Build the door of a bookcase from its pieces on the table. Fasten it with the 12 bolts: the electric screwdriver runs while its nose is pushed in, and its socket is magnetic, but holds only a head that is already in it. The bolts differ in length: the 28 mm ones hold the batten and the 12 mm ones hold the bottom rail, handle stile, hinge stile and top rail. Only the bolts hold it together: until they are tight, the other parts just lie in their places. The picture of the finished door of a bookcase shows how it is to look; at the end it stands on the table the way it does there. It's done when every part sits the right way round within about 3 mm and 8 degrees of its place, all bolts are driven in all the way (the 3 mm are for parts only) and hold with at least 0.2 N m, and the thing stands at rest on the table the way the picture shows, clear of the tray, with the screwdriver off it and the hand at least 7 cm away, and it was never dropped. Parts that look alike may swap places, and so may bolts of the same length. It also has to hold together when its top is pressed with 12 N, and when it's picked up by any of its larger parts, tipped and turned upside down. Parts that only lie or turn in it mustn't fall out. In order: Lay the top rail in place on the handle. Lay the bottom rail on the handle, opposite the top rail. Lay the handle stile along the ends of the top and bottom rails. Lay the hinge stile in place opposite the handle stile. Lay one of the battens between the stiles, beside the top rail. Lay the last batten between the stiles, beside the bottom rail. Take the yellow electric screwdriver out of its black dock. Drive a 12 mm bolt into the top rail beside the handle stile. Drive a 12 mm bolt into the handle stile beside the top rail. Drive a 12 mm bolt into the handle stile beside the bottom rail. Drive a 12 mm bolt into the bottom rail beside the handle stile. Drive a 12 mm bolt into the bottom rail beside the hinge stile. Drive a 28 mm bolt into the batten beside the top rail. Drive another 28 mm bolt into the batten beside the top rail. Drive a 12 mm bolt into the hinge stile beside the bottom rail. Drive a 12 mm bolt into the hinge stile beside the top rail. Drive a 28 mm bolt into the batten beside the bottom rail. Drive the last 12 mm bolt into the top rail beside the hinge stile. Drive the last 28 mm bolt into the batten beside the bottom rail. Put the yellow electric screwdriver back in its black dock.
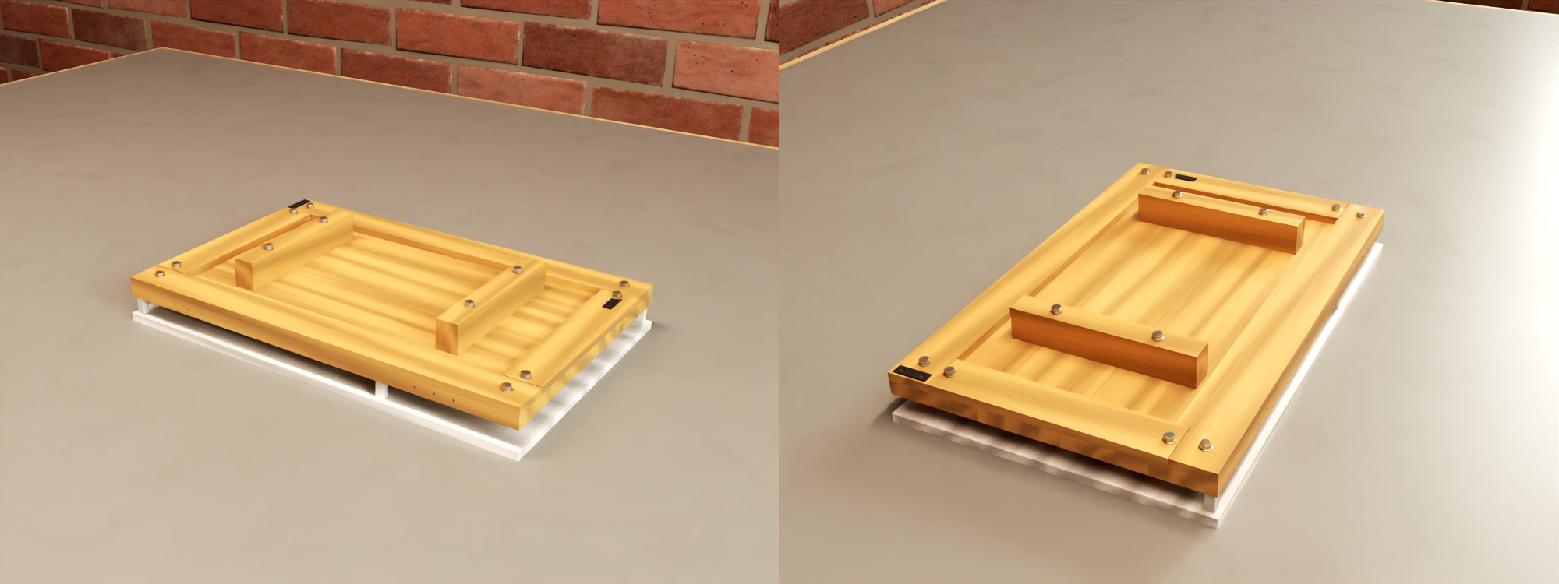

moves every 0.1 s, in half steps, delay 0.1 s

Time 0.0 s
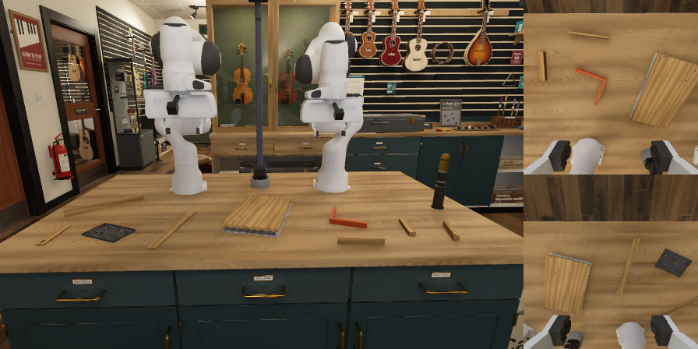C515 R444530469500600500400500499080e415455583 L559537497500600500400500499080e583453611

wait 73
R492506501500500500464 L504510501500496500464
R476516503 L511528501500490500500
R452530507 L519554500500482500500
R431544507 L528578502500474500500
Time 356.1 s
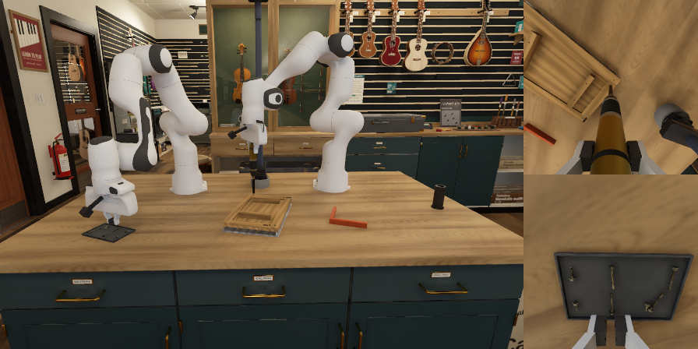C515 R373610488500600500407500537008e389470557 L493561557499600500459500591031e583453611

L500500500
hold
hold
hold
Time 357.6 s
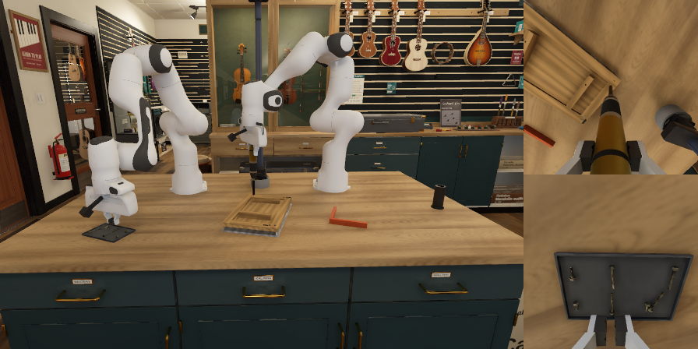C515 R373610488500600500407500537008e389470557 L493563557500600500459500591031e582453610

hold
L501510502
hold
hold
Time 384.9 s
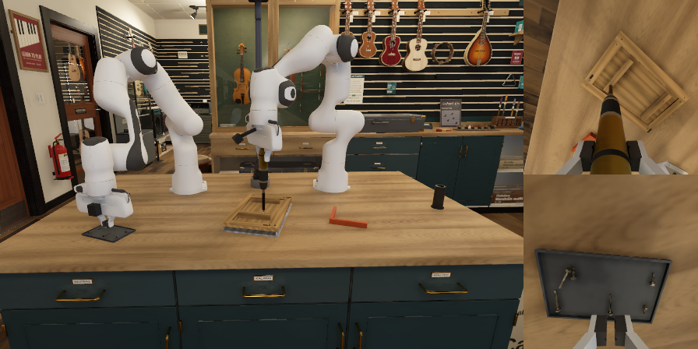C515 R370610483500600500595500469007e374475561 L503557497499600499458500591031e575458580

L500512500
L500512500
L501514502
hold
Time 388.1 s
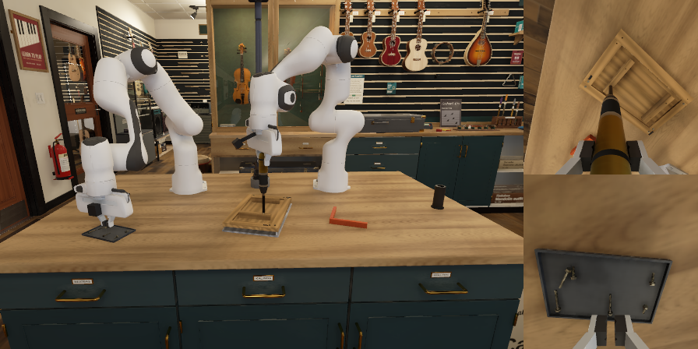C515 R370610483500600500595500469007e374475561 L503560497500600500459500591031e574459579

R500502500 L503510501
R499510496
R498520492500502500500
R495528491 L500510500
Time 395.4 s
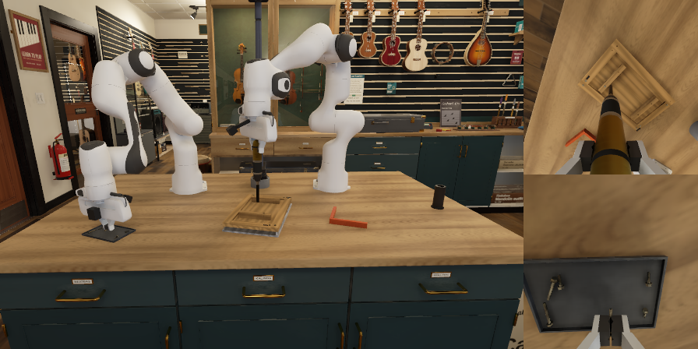C515 R374610483507600503586495448002e373474562 L494548501499600500453499588031e573458582

R553466523528582474500 L408456542498504501500
R557472526532582475500e505486517 L406454540
R557472528536582476500 L405454538501504502500
R560474529541580479500 L407458538
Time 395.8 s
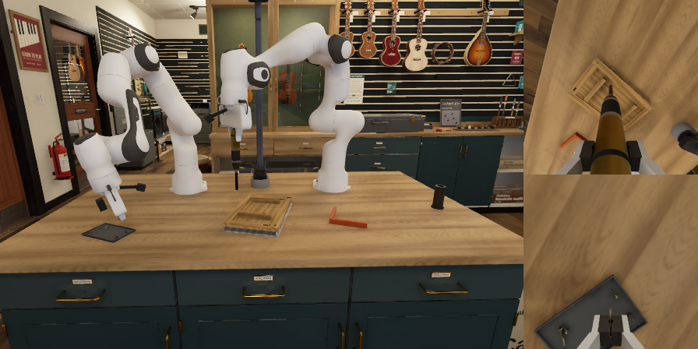C515 R387603489532594512531502405002e376471566 L471537511499600500455500590031e567460579

R562474529546578479500 L411460538500504500500
R562478529551576482500 L414462540
R560482529555572483500 L421468535500504500500
R562482529560568485500 L434478525
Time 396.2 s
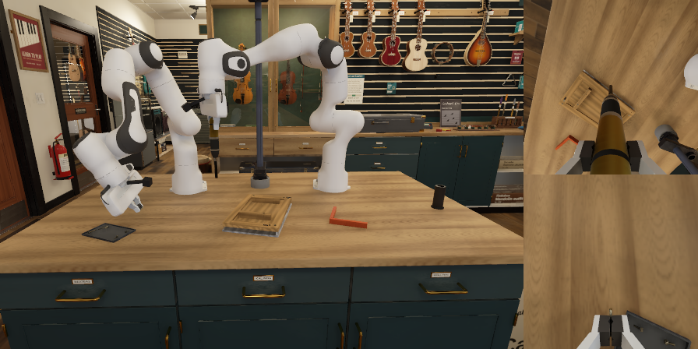C515 R400598495553582520478536409002e379468566 L453529519500600500457500590031e559465575

R562482529565566486500 L449490516501502502500
R561482527567564487500 L470502505
R559484527570560488500 L489510497
R559484527575554491500 L498506494
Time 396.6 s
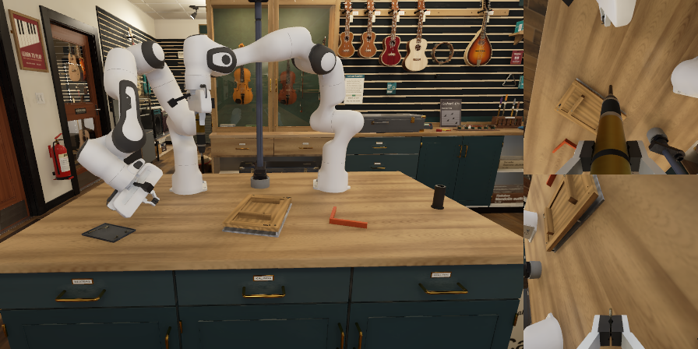C515 R413594501571565526449574456002e380469565 L446529521499600500458500591031e555469572

R560484529577550492500
R562484529580546494500
R560484529582542495500e489514485
R560484529584536494500
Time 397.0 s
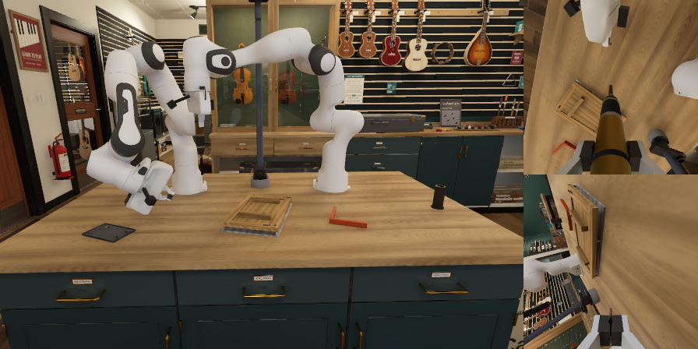C515 R425590508584544532448582525002e380471562 L446530520499600500458500591031e555469572

R557484528584530494500
R560484529587524496500
R559482527587520498500
R555482527584516499500
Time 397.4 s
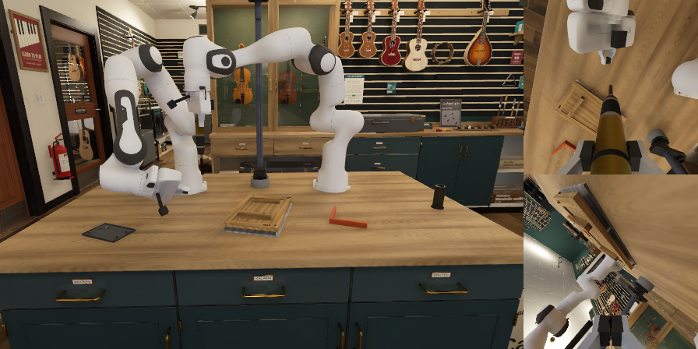C515 R438587514591520535460547578002e379474557 L446530520499600500458500591031e555469572

R547484523573510498500
R537488518558506498500
R527492512546504498500
R518496509529502499500
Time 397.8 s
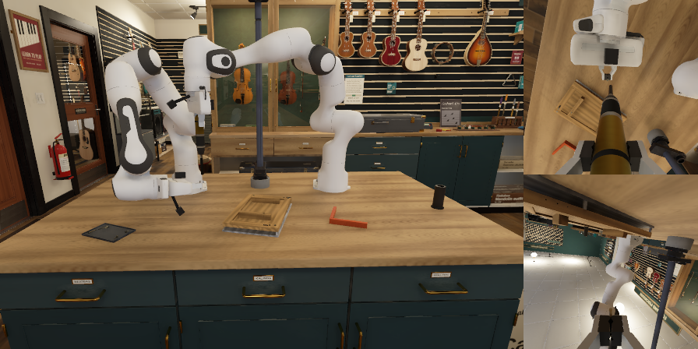C515 R446584517593505535464510593002e379477554 L446530520499600500458500591031e555469572

R510498505516500499500
R505498503
hold
hold
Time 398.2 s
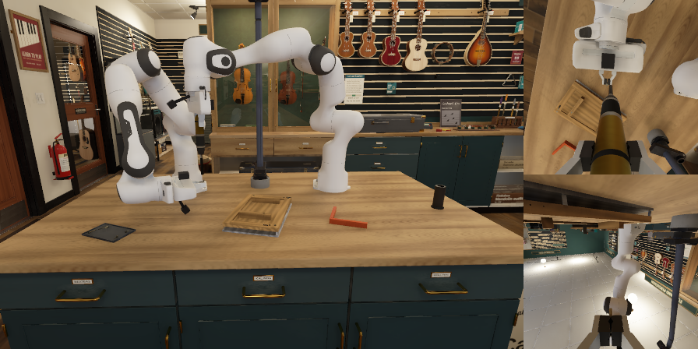C515 R448584518594500535465500594002e379478553 L446530520499600500458500591031e555469572

hold
hold
hold
R500500500502500499500
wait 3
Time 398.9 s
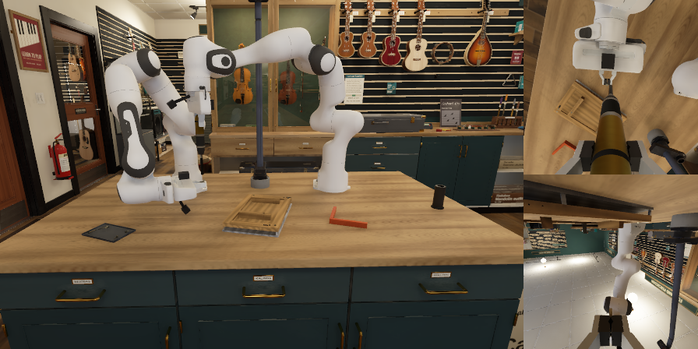C515 R448584518594500535465499594002e379478553 L446530520499600500458500591031e555469572

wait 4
L503504495
L508512487
L512518484
L507516489
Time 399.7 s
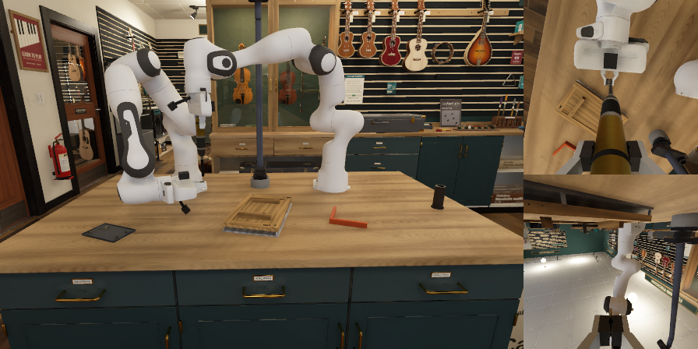C515 R448584518594500535465499594002e379478553 L447532518499600500458500591031e555469571

L501512497
L500508500
L500504500
R500498500
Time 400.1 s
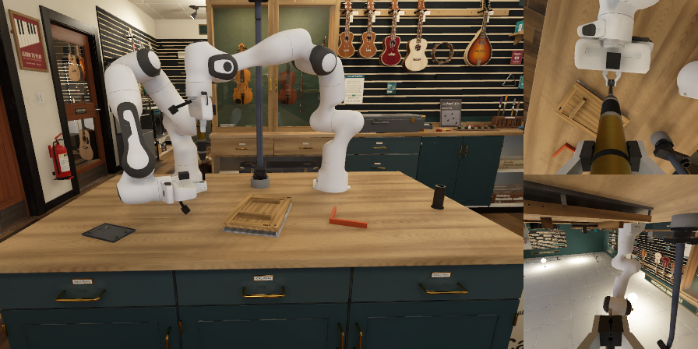C515 R448584518594500535465499594002e379478553 L448534518499600500458500591031e555469571

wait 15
L501498502
hold
L501502502
hold
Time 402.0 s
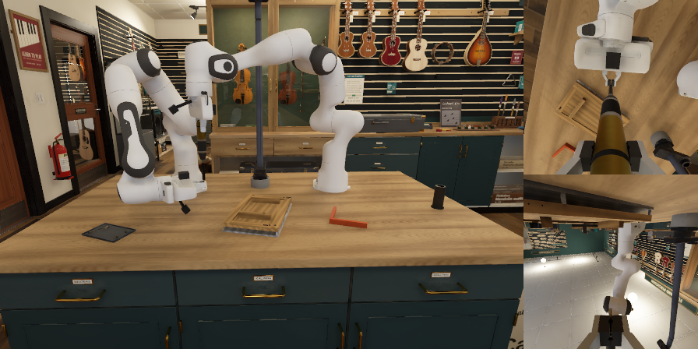C515 R448584518594500535465499594002e379478553 L448534518499600500458500591031e555469571

L500504500
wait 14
L500504500
L500512500
L500516500
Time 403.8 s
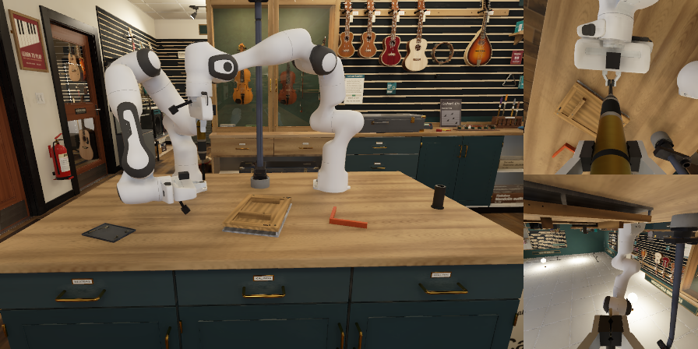C515 R448584518594500535465499594002e379478553 L448535518499600500458500591031e555469571

L500516500
L500514500
hold
L502504499
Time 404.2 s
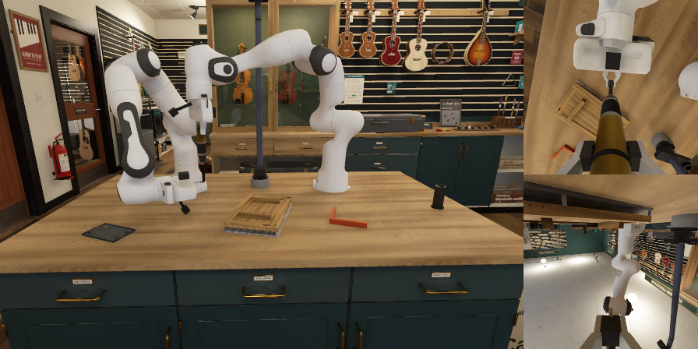C515 R448584518594500535465499594000e379478553 L447536518499600500458500591031e555469571

L502498499
L503494501
L501498502
hold
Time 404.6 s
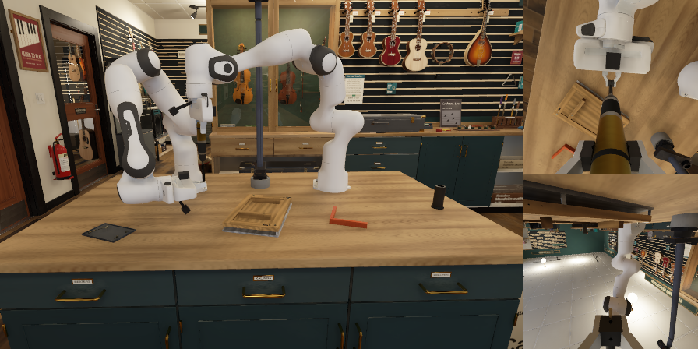C515 R448584518594500535465499594002e379478553 L448535518499600500458500591031e555469571

hold
L500500500
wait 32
L500498500
R500500500500500500515 L500496500
hold
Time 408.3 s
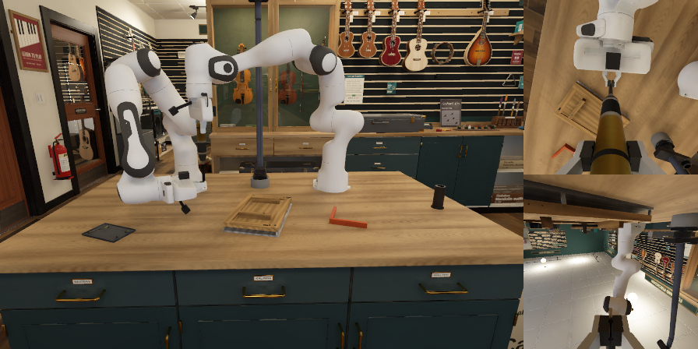C515 R448584518594500535465499594006e379478553 L448535518499600500458500591031e555469571

hold
hold
R493500498498500501500 L506496500
R476500491496500499500 L520494504
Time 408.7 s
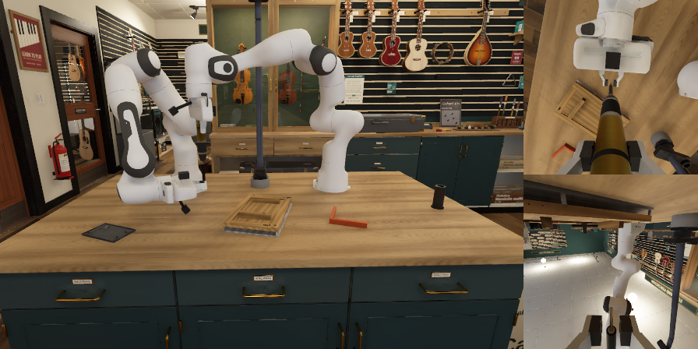C515 R448584518594500535465500594017e379478553 L448535518499600500458500591031e555469571

R459502484485500499500 L537496503
R451506478460498500500 L548502493
R450510476434494502500e495484523 L560508477
R455514477416490501500 L573514460
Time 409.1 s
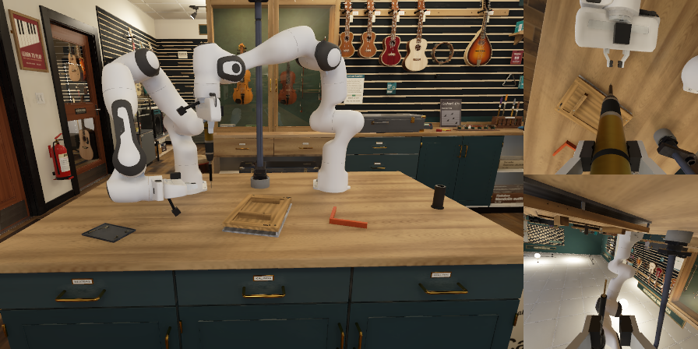C515 R438585514593510536463526589017e377477556 L458536517499600500458500591031e562464575

R458520480410486501492 L583518451
R461520483409480504500 L586522446
R459518482411474503500 L582524449
R458516480411468505500 L573524454
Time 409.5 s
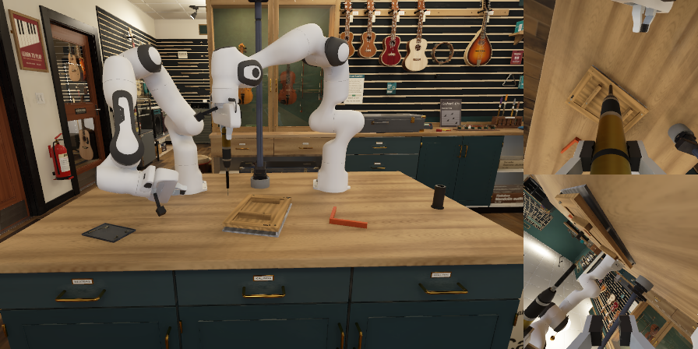C515 R428590509587538533451578539007e379472561 L477542504499600500458499591031e568461577

R458516480414464506500 L562526464
R458516480416458506500 L545530477
R459520482420454506500e505488517 L529530491
R459520482423450508500 L516522497
